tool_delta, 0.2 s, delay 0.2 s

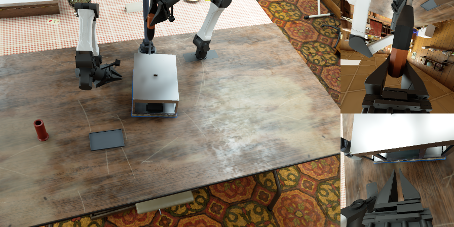R -131 1191 1161, 63 72 29, 23 19 -96, 11. L -4 945 1272, -76 34 -55, 58 0 -81, 34. Camera 2071, 7 78 63, 100 -9 0

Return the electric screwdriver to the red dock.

R516499488492495470500 L498500499500500500489
